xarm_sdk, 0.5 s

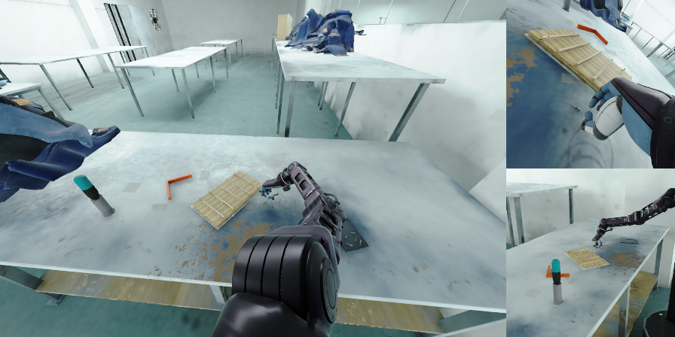R 197 -616 19, 4 22 -97, 98 -17 0, 2, tips 14 29 91, 15 50 91, 6 37 62, -8 34 55, -18 33 50. Base. Head -70 39. Camera 78 -85 640, 26 -73 -63, -94 -33 0
arm.set_servo_cartesian([197.0, -615.8, 18.9, 179.9, -13.1, 80.0])
arm.set_gripper_position(24)
arm.move_thumb(14.5, 28.6, 90.6)
arm.move_index(15.2, 50.1, 91.4)
arm.move_middle(5.5, 36.8, 62.3)
arm.move_ring(-8.0, 33.9, 55.0)
arm.move_little(-17.9, 32.9, 49.7)
base.move(0.0, 0.0, 0.0)
head.move(-70.5, 39.1)

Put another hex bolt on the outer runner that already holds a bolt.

arm.set_servo_cartesian([202.5, -600.3, 8.1, 179.8, -13.2, 74.6])
arm.move_thumb(14.2, 28.6, 90.8)
arm.move_index(15.1, 50.3, 91.5)
arm.move_middle(5.5, 36.9, 61.9)
arm.move_ring(-8.0, 33.9, 55.5)
arm.move_little(-17.8, 32.9, 49.8)
head.move(-70.4, 39.1)
